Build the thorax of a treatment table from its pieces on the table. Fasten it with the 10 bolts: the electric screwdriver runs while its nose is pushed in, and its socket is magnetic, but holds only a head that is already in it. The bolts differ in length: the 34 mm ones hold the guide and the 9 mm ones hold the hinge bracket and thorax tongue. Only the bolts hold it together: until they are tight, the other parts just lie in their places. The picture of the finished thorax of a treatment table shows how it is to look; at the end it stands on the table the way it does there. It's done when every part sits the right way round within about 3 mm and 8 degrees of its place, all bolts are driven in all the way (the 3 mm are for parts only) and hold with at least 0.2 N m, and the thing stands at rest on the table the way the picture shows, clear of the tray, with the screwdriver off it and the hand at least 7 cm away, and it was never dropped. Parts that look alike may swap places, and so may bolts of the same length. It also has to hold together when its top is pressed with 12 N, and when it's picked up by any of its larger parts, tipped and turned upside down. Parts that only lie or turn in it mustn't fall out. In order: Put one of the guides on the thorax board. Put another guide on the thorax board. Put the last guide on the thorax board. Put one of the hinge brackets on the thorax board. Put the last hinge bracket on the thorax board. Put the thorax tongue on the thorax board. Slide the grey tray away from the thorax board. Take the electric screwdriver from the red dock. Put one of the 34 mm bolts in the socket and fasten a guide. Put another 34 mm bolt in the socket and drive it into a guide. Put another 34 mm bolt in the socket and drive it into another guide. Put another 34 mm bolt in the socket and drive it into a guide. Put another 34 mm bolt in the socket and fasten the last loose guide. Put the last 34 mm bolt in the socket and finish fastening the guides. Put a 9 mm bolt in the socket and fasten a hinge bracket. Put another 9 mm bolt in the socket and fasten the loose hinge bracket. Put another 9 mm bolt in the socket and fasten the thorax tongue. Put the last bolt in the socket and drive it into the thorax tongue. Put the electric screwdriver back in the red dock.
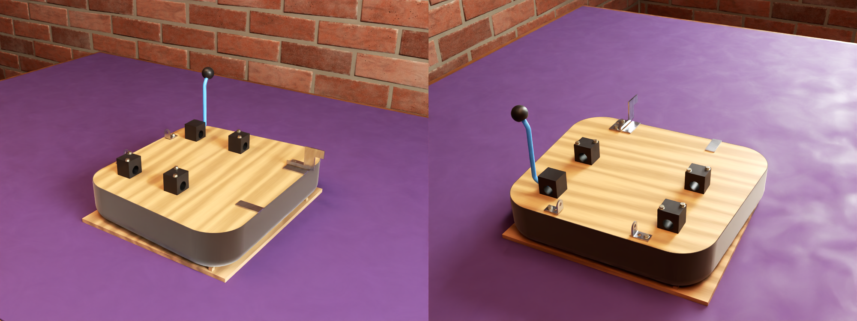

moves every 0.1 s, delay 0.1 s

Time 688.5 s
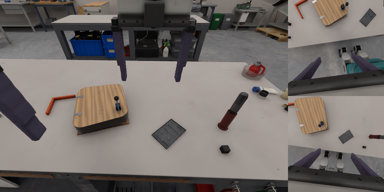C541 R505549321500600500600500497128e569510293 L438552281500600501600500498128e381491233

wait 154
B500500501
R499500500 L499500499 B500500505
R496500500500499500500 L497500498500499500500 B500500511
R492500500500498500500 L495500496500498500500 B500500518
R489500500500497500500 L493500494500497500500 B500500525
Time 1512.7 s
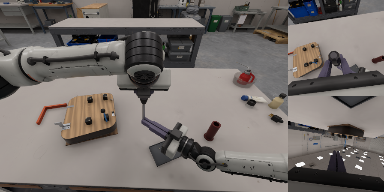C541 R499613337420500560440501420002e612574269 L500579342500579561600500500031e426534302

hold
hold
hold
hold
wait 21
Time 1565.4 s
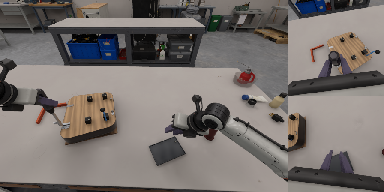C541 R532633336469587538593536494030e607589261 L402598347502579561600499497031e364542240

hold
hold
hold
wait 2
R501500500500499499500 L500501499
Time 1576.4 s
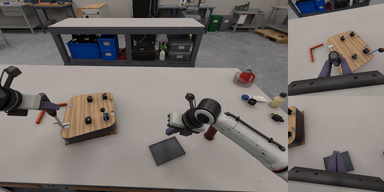C541 R528634336470589534593535490002e603591264 L402604348502579561600500497031e364543241

R490496501499513513500
R491495501499513513500
R491495502499512513500
R492495502498512514500
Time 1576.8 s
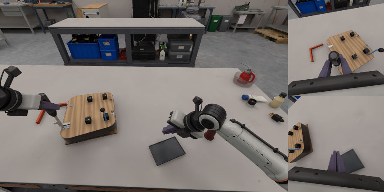C541 R524631336460582540580553472002e603595258 L402604348502579561600500497031e364543241

R492495501498512514500
R492494501498512514500
R492494502497511514500
R492494502496511514500e498507490
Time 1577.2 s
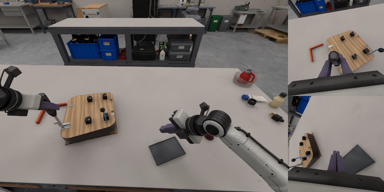C541 R521629337451574545560567456002e602599252 L402604348502579561600500497031e364543241

R492495501496511514500
R492495500496510515500
R492494501496509515500
R492494501496509514500
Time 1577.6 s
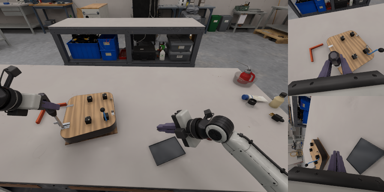C541 R517626337442565549536575444002e600603246 L402604348502579561600500497031e364543241

R493495500496508513500
R495497500497506510500
R497499500498504506500
R498499501499502503500
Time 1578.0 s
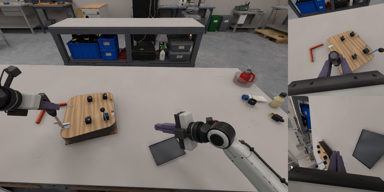C541 R515624337437557553516576437002e598606242 L402604348502579561600500497031e364543241

R499500501
hold
hold
hold
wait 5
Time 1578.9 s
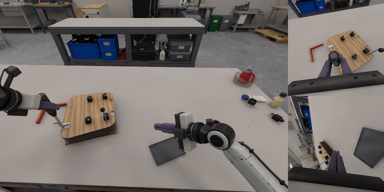C541 R514624337437557553515576436002e598606242 L402604348502579561600500497031e364543241

hold
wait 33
R499500500500500501500 L499501499
R499499500499501502500 L499494499
R497498501498503505500 L500488499
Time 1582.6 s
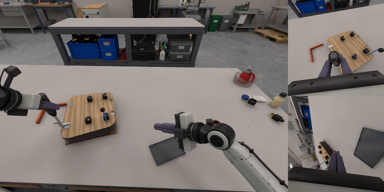C541 R514624337436556553514576436002e598606241 L402603347502579561600499497031e364543240

R495496500497505510500 L501480499
R494496499495507513500 L506474499499501500500
R492495500494507515500 L511473499499502500500
R492494501494507516500 L521475499499505501500
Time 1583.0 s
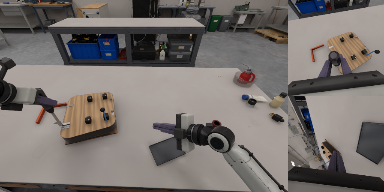C541 R512622337432549555496572431002e594609237 L403594347503580560600499497031e364542242

R492493500494506516500 L534479498499508501500
R493494500494506516500 L543484498498510500500e506496521
R493494500494506516500e491505490 L547487499498512500500
R493493499494505516500 L549488498498513500500e510497527
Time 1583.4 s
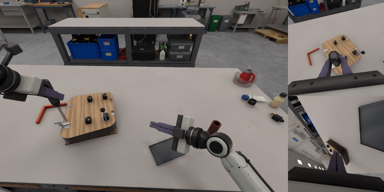C541 R508621337427537558472561426002e590612232 L419587346510581557599500484031e367543251

R493494499493504517500e490508492 L550488496498512500500
R494493500493504517500 L551487496499512500500e513494529
R492495500492504517500e489510493 L550489496499513500500
R493493500493503516500 L550487497500513499500e516493528
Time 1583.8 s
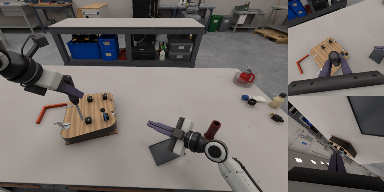C541 R505617337423524559454543423002e585615228 L442582345520583552594500465031e373542264

R493495499493502516500 L550491496500513499500
R493493500492502516500e487505495 L551488497500512499500
R493494499492502517500 L550489498500512499500e523494529
R494493500493501516500e487505495 L549486499501513499500
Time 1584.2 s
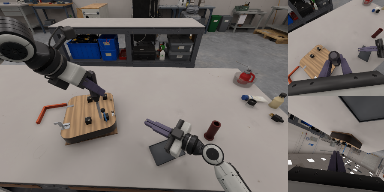C541 R502614337421511560443520421002e580615226 L464577343530583547585499448031e382539277

R495494500494500514500 L548486497502513499500e524494523
R496496500495500511500e491505499 L548488495502512498500
R497496500497500506500 L548486495502512498500
R498499500499500502500 L545489494502512498500
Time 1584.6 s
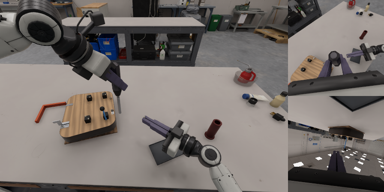C541 R500611337420501560440502420002e576616225 L486571342540582542573499432031e394534287

L541494494502511498500
L532498496502508498500
R500499500500500500500 L522504498501505499500
L512506499501503499500
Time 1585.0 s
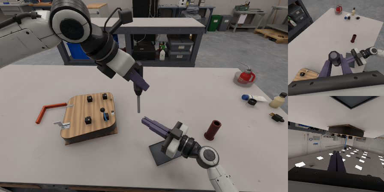C541 R499611337420501560440501420002e575617225 L502570340547580537563499422031e402535293

R500500500 L505505500
L501502499
L500500499
hold
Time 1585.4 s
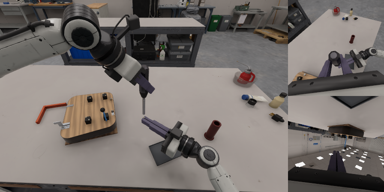C541 R499611337420501560440501420002e576617225 L505572340549579537561499421031e403536293

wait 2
R500500499500500500509
hold
R500500500
hold
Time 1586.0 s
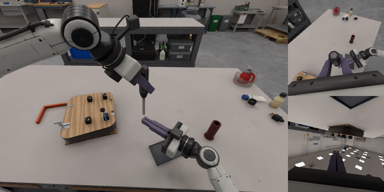C541 R499611337420501560440501420002e576617225 L505572340549579537561499421031e403536293

hold
R500500500500500500509
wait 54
L500501500
L501508500
L501514499
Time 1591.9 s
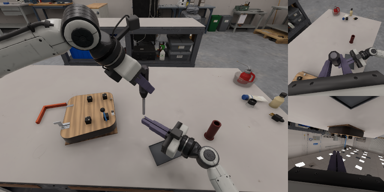C541 R499611337420501560440501420002e576617225 L505572340549579537561499421031e403537293

L500512499
R500499500 L499507500500503500500
L500504499500510500500
L500503498500515500500
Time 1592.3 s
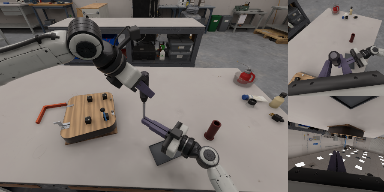C541 R500612337420501560440501420003e576617225 L505577340550579535558499418031e402540293

L500503497500517500500
L500502497500518501500
L500501497500518501500
L500501497500515501500
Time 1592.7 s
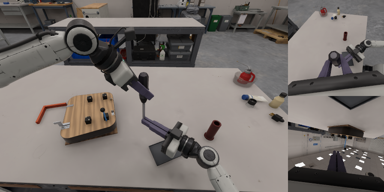C541 R499612337420501560440501420002e576617225 L506578339558579520534499406031e402543293

L499501499500508501500
L499499499
hold
L499500499
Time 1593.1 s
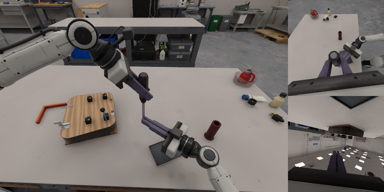C541 R499611337420501560440501420003e576617225 L505578338559579514524499403031e402544293

L500500499
L501500498
hold
L501500499
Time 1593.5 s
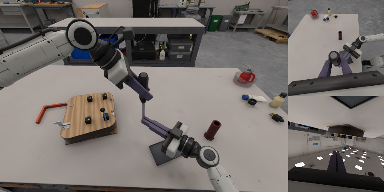C541 R499611337420501560440501420002e576617225 L506578338559579515524500403031e402544293

L501500501499501500500
hold
L500500501
L499500501500497500500
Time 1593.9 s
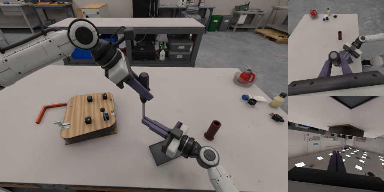C541 R500611337420501560440501420002e576617225 L506578338559580513523499403031e403544293

L499500501500490500500
L499501502500485500500
L499501502500483500500
L498500503500482500500e498492499
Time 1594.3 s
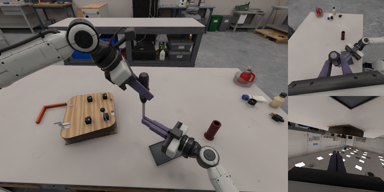C541 R500612337420501560440501420002e576617225 L506578339556580523539499408031e401542293

L498500503500482500500
L498500502500482500500
L499501502500482500500
L499500502500482500500
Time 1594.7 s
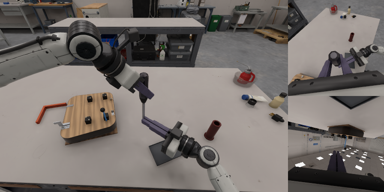C541 R499612337420501560440501420003e576617225 L505578340547579538563500423031e403539293

L498500502500482500500
L497501501499482500500
L497500501499482500500e512492505
Re498501499 L498500501500482500500
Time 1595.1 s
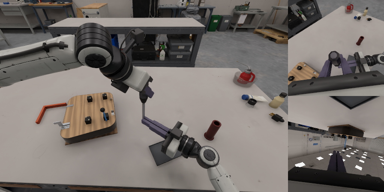C541 R499611337420501560440501420002e576618225 L503578341535579550582500443031e408536296

L498500501500482500500
L497499501499483500500
L497502501499483500500
L497501501499482500500
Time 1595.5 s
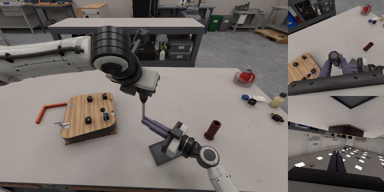C541 R499611337420501560440501420002e575617225 L502578342520579558595500468031e415533299

L497500500500482500500
L497500500500482499500
L497500500500482499500
L498500499500486500500
